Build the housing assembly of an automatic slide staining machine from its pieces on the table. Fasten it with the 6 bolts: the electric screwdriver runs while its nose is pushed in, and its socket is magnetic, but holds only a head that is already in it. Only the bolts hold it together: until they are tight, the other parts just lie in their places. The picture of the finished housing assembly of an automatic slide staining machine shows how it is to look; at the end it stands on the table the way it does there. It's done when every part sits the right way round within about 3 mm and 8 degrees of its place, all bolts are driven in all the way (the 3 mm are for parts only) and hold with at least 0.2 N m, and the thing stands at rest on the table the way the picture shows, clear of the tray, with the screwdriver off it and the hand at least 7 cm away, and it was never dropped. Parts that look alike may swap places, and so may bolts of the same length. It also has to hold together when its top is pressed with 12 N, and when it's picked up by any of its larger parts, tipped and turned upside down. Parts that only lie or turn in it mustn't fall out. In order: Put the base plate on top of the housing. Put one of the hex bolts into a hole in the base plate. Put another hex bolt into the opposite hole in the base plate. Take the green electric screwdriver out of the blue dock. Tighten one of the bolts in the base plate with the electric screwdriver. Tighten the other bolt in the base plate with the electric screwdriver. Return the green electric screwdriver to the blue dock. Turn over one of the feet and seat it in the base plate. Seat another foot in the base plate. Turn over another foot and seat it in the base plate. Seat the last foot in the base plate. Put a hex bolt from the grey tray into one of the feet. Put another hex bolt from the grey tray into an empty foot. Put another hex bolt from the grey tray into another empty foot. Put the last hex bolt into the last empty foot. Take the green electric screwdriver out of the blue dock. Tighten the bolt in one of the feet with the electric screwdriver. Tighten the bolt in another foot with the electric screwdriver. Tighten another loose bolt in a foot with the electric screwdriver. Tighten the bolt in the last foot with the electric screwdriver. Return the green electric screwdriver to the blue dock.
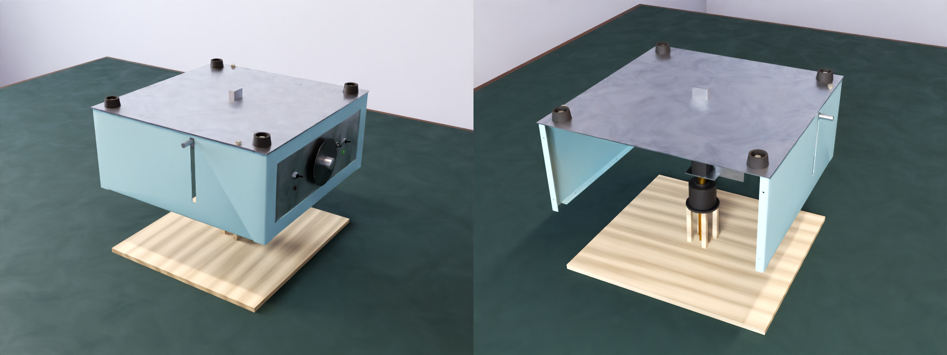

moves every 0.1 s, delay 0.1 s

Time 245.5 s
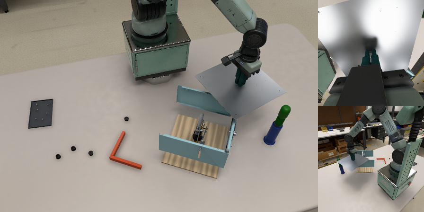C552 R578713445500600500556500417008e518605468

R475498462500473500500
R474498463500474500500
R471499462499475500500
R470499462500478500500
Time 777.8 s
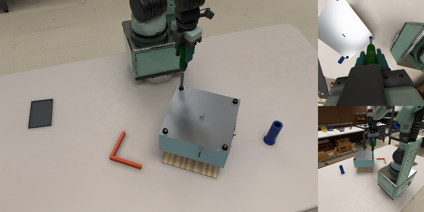C552 R524682448501600500432500573034e494585514

hold
hold
hold
hold
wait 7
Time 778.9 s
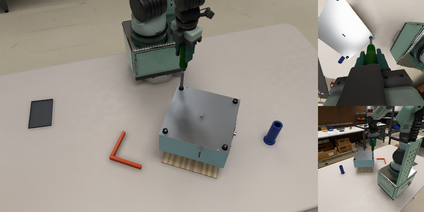C552 R524682448501600500432500573034e494585514

hold
hold
hold
hold
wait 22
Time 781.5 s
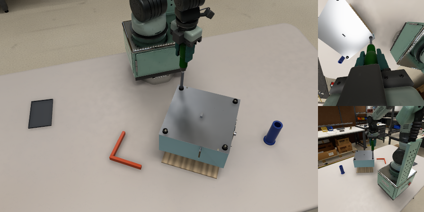C552 R524682448501600500432500573034e494585514

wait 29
R500500500
R500498500
R500496500
R500492499
R499486497
R497483491
R493482482
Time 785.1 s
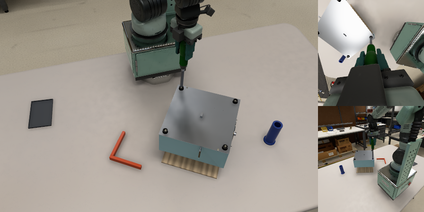C552 R524678447501600500432501573034e494585515

R490483471
R487487463
R484491456
R481495453
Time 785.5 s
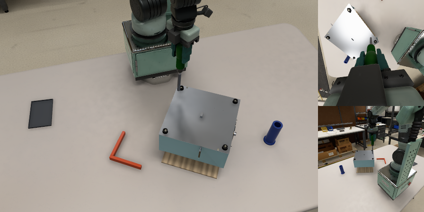C552 R520672435501600500432500573034e496585509

R480499451
R480502452
R480506455
R482509462
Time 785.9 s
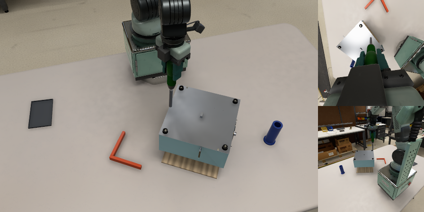C552 R512672415501600500432500573034e501589494

R487510472
R492508482
R496505491
R499502496
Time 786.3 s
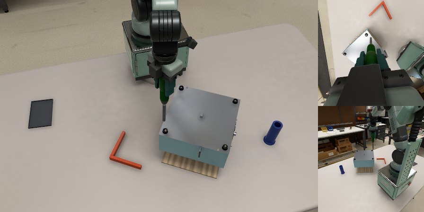C552 R507676404501600500432501573034e503593483

R500500499
hold
hold
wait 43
R501500498
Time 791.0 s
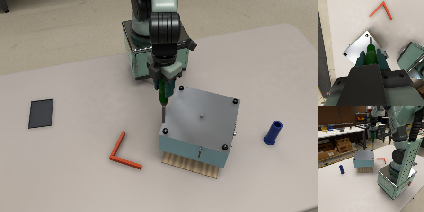C552 R507676404501600500432501573034e503593482

R502500495
R503501491
R504502488
R504504488
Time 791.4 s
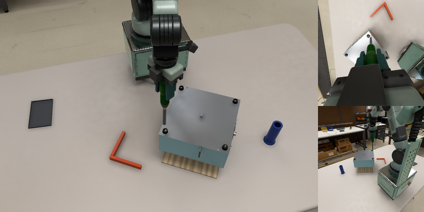C552 R507677401501600500432501573034e504594480

R502504491
R501504494
hold
R500502500
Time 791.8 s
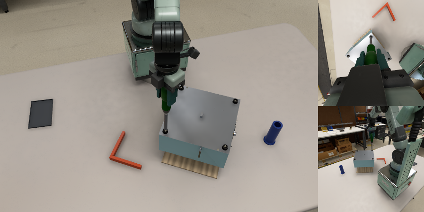C552 R508679398501600500432501573034e505596476

R500503500
R500503500
R500502500
R500503500
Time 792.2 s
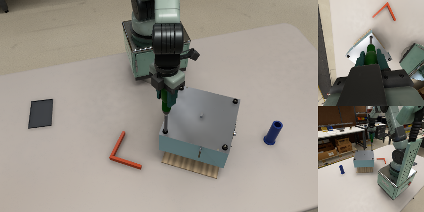C552 R508680398501600500432501573034e505597476

R500503500
R500504500
hold
hold
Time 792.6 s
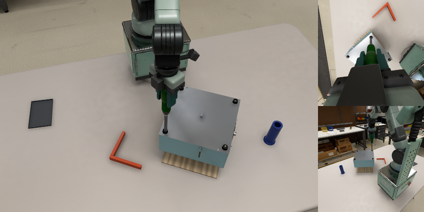C552 R508680398501600500432501573034e505597476

R501503500
hold
R501502501
R500502501
hold
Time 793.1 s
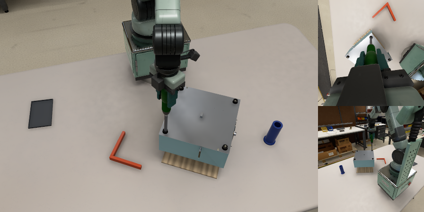C552 R508680398501600500432501573034e505597476

R499503500
hold
R499502499
R500502499
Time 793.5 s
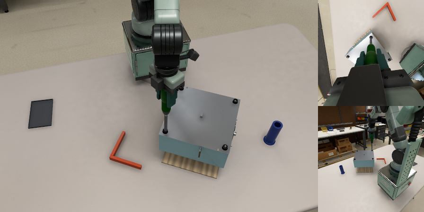C552 R508680398501600500432501573034e505597476

hold
R501502499
R501502500
hold
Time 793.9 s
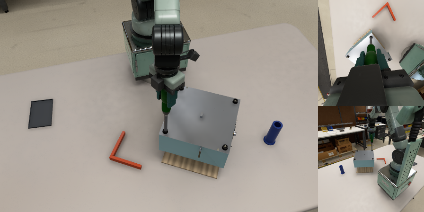C552 R508680398501600501432500573034e505597475

hold
R499501500
R499500500
R498499500
